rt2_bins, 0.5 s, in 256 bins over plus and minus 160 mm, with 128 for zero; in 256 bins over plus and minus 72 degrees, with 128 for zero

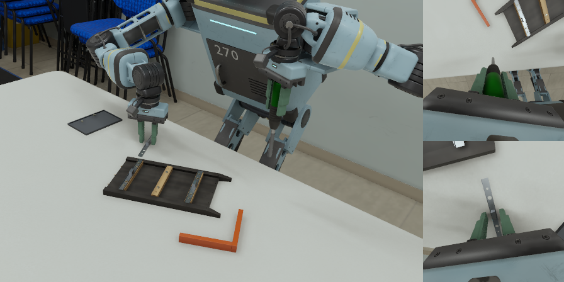R 423 -94 780, 0 0 -100, 47 -88 0, 27. L 387 300 1020, 0 0 -100, -33 -94 0, 31. Base. Camera 1243 747 1461, -70 -51 -50, -62 78 8

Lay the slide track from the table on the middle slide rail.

0 128 128 128 128 128 128 248 128 128 128 128 128 128 255 128 128 128
